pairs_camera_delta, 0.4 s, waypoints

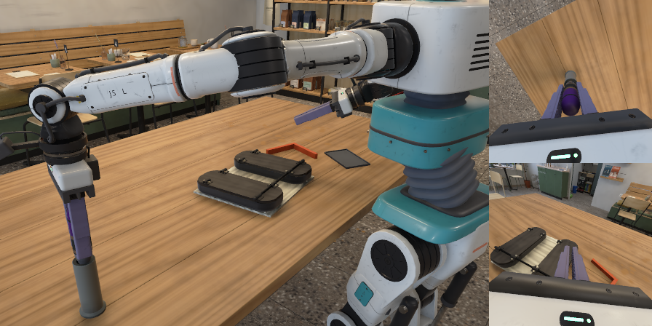R 172 -137 1277, -88 34 34, 20 -39 90, 7. L -288 143 711, -2 92 40, -55 -34 76, 32. Base. Camera 565, 0 -92 -40

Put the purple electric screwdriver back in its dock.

R: position x=+0 y=+0 z=+0 grip=+1 | L: position x=-1 y=+1 z=+2 rotation rx=-0.1 ry=+0.2 rz=-0.6 grip=-32 | base forward=+0 left=+0 turn_left=+0.0
